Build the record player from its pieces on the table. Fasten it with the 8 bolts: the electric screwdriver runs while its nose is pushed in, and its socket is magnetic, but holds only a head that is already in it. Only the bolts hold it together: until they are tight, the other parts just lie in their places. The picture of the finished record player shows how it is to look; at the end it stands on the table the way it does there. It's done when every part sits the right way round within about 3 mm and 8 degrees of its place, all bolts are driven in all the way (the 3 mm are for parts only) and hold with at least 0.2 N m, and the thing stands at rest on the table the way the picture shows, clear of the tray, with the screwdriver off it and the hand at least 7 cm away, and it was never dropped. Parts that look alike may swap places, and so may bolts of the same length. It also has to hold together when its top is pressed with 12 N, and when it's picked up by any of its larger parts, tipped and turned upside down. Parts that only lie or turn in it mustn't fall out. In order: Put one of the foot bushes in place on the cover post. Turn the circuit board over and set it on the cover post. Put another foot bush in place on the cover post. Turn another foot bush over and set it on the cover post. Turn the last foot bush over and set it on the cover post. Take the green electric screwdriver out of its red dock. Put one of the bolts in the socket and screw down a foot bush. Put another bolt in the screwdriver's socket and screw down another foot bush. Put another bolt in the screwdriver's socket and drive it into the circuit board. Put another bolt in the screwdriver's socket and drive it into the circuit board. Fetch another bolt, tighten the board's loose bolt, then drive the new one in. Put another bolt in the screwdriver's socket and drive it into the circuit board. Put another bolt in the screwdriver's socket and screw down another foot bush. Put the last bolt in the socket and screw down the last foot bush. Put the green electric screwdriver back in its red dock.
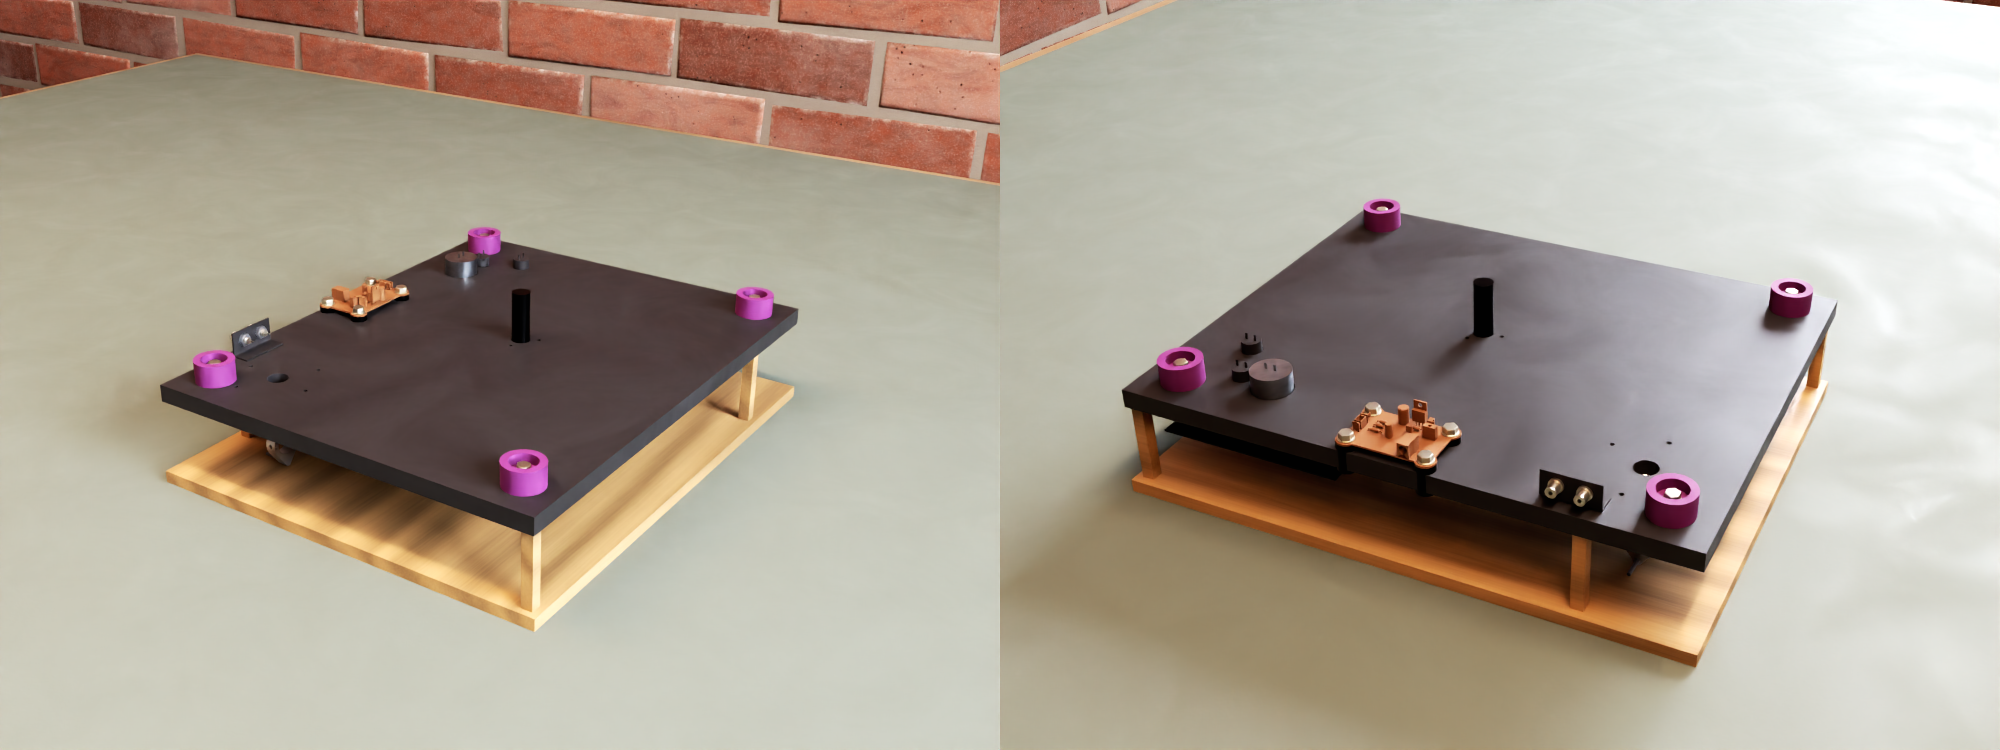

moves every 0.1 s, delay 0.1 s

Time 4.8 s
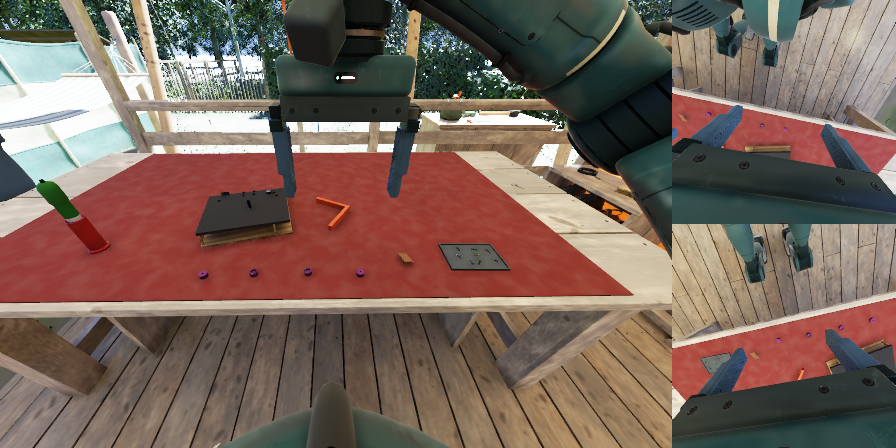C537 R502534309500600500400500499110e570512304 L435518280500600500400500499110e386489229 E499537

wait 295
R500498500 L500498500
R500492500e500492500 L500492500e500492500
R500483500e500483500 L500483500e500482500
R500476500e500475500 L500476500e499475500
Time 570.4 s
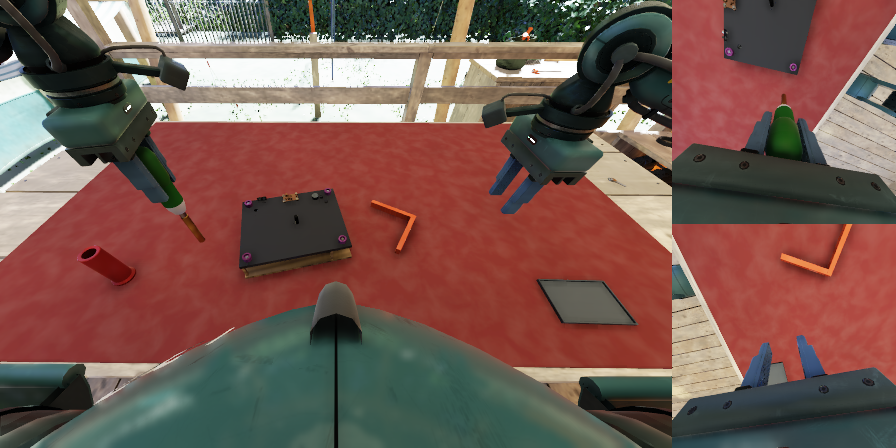C550 R573570320500600499501501600036e624535271 L435558315500600500521500402034e375529276 E500550

B501536500
B501537500
B500537500
B500537500
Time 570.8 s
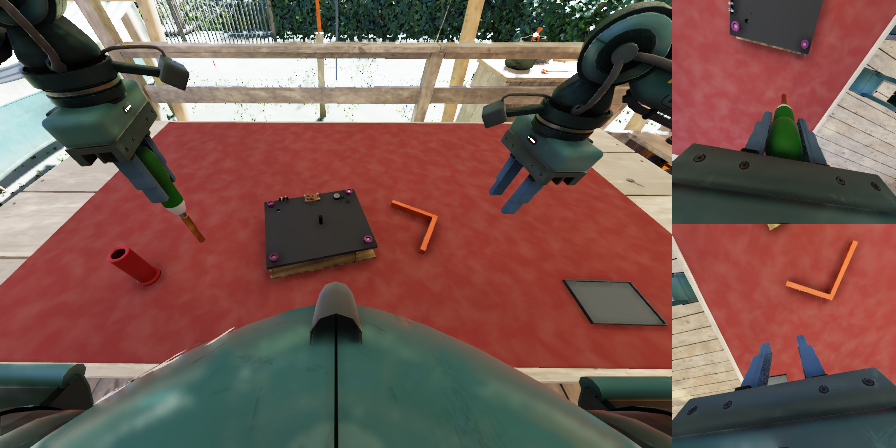C550 R573570320500600499501501600036e624535271 L435558315500600500521500402034e375529276 E500550

B501537500
B501536500
B500534500
B500531500
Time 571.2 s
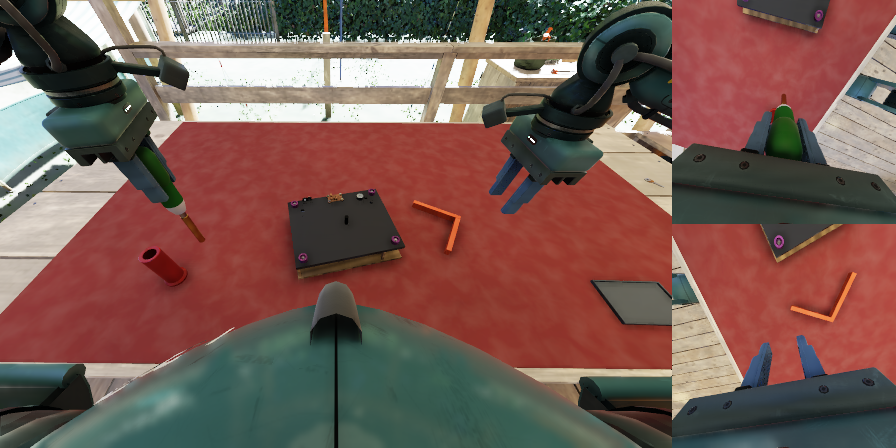C550 R573570320500600499501501600036e624535271 L435558315500600500521500402034e375529276 E500550

B500528500
B501524499
B501519499
B500515500
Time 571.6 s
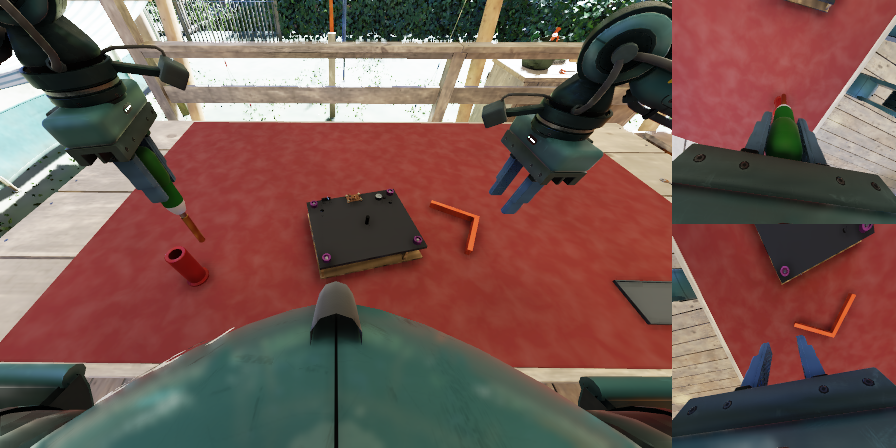C550 R573570320500600499501501600036e625535271 L436558315500600500521500402034e376529276 E500550

B500510501
B500505500
hold
hold
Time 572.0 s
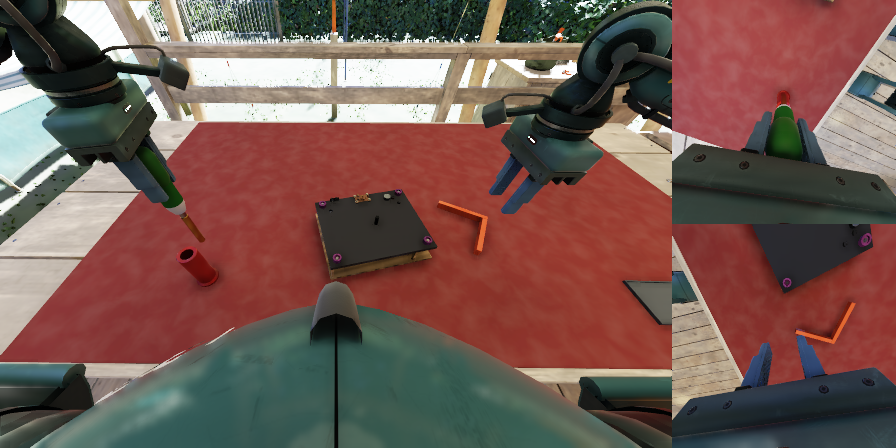C550 R573570320500600499501501600036e626535271 L435558315500600500521500402034e377529276 E500550

hold
hold
hold
hold
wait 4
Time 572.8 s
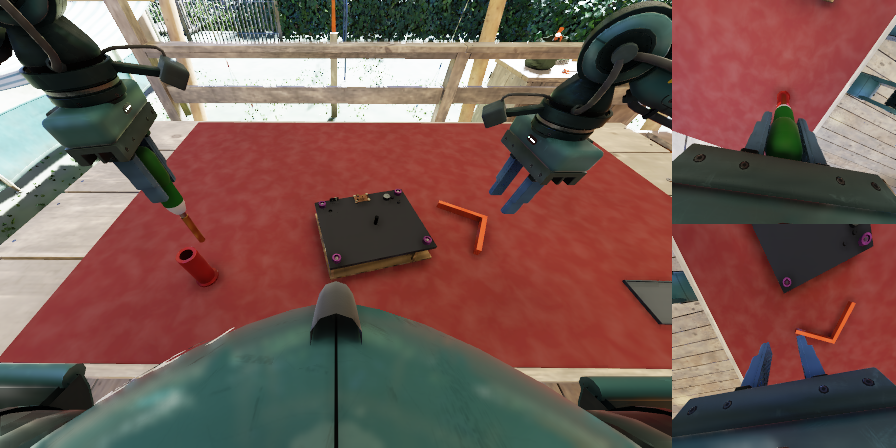C550 R573570320500600499501501600036e626535271 L435558315500600500521500402034e377529276 E500550

hold
L495499498
L489498494
L482498491
L477500490500500499500
L481503492
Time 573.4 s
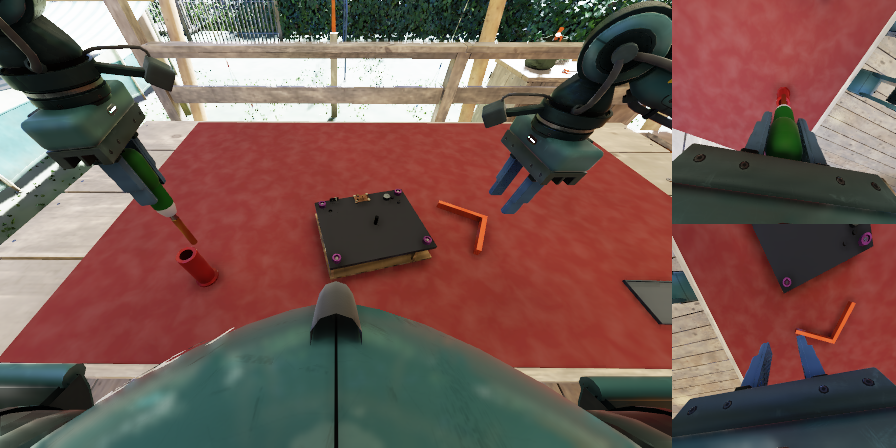C550 R573570320500600499501501600036e626535271 L430557312500600500521500402034e373530269 E500550

L489507496
L497507499
hold
hold
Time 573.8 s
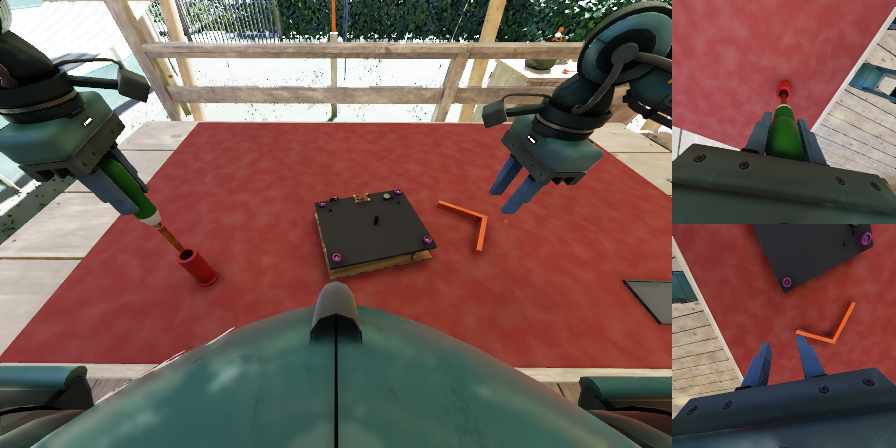C550 R573570320500600499501501600036e626535271 L426560310501600500521500402034e371532265 E500550

hold
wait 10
L499502500
L499508500
L499515500
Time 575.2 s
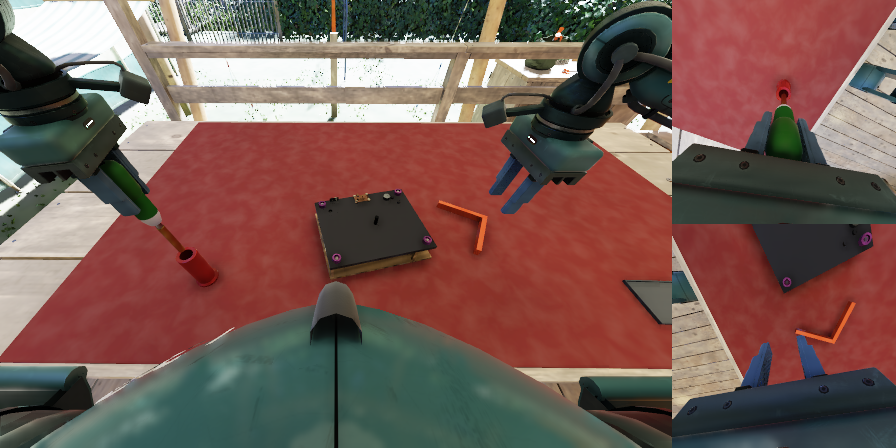C550 R573570320500600499501501600036e626535271 L426561311501600500521500402034e371532265 E500550

L500521500
L500525500
L501528500
L501530500
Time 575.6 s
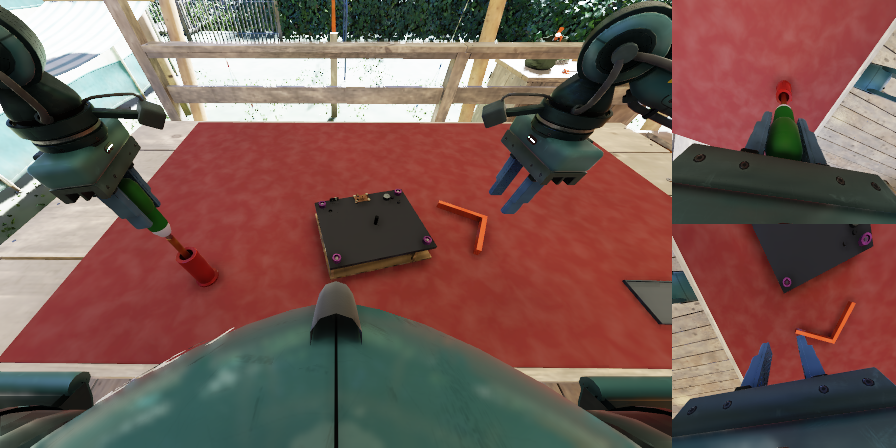C550 R573570320500600499501501600036e626535271 L426571311501600500521500402034e370535263 E500550

L500530500
L500525500
L500518500
L500511500
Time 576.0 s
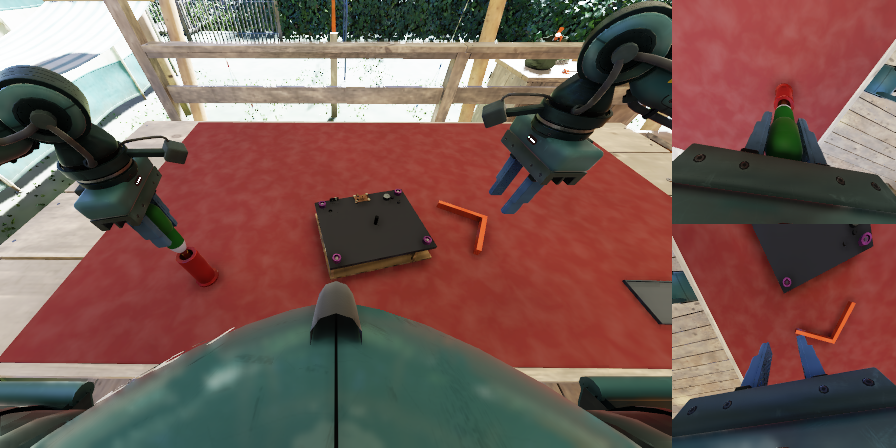C550 R573570320500600499501501600036e626535271 L426583311501600500521500402034e369538261 E500550

L499508500
L500506500
L500506499
L500505499
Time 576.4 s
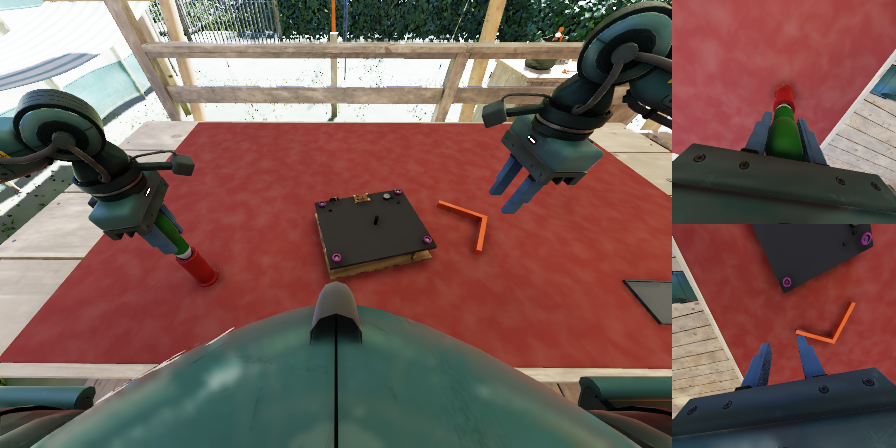C550 R573570320500600499501501600036e626535271 L426586311501600500521500402034e369539261 E500550

L499503500
hold
hold
hold
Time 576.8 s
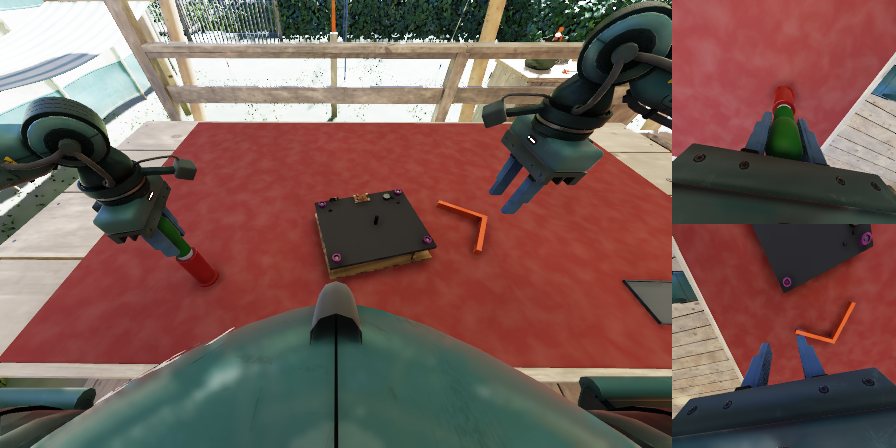C550 R573570320500600499501501600036e626535271 L425588311501600500521500402034e369539261 E500550

L500500500500500501518
hold
L500500500500500500500
hold
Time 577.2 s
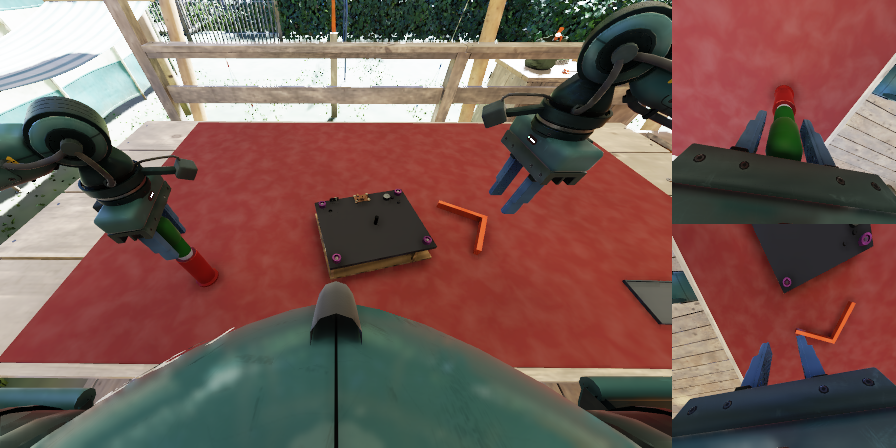C550 R573570320500600499501501600036e626535271 L425588311500600500521500402052e369539261 E500550

L500499500
L501492500
L501483500
L501473500
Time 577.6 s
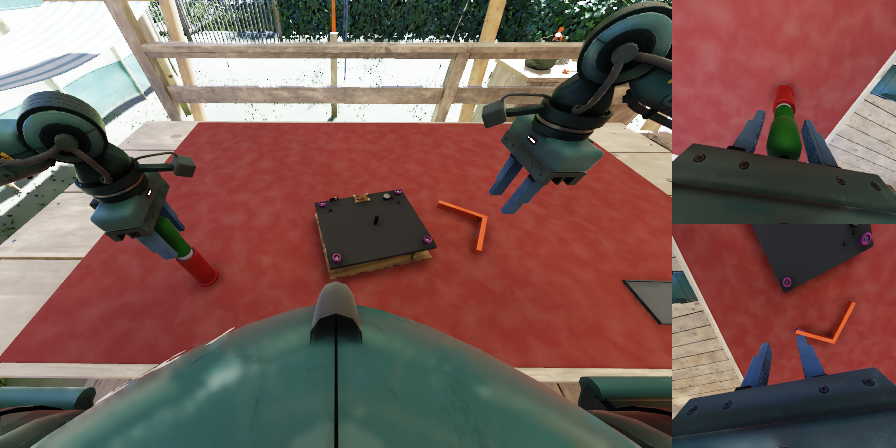C550 R573570320500600499501501600036e626535271 L426584311501600500521500402052e369538261 E500550

L501466501e502489505
L501464500
L500466500
L500474499
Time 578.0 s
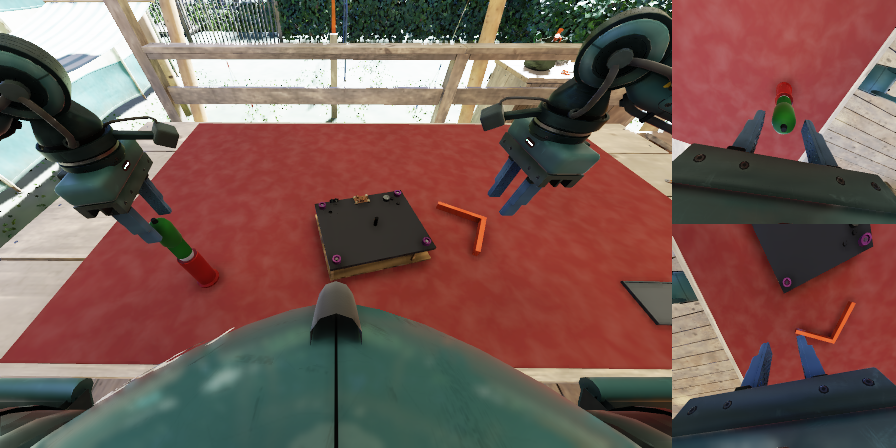C550 R573571320500600499501501600036e626536271 L426571311501600500521500402052e370535263 E500550

L500482500
L500491500
hold
hold
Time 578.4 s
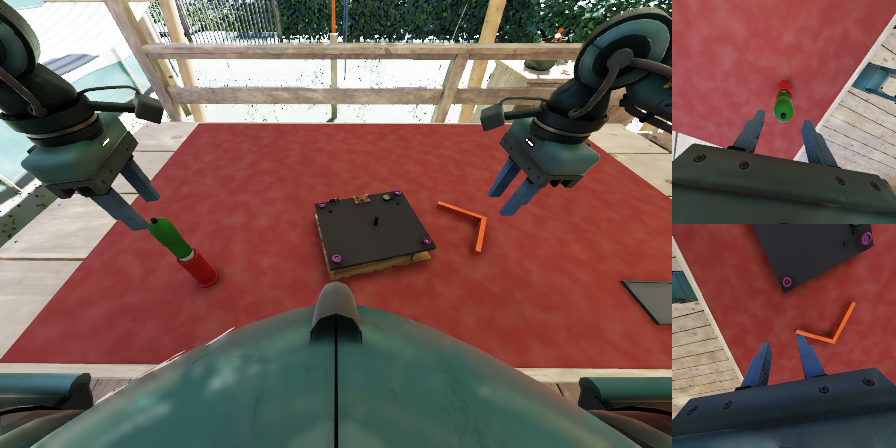C550 R573571320500600499501501600036e626535271 L426566311501600500521500402052e371534265 E500550

hold
hold
L500500500
hold
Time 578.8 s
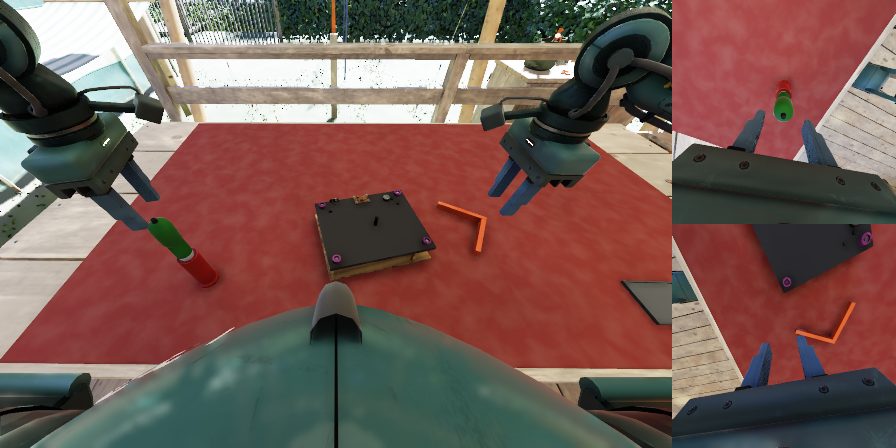C550 R573571320500600499501501600036e626535271 L426566311501600500521500402052e371534265 E500550

hold
hold
hold
hold
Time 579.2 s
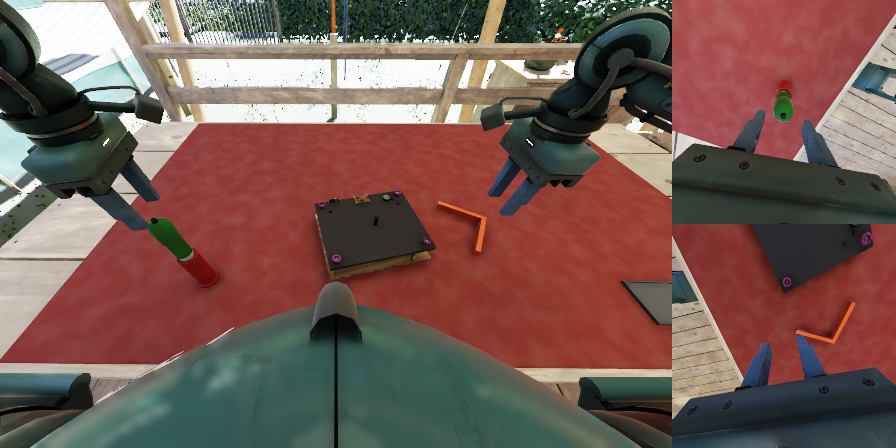C550 R573571320500600499501501600036e626535271 L426566311501600500521500402052e371534265 E500550

done
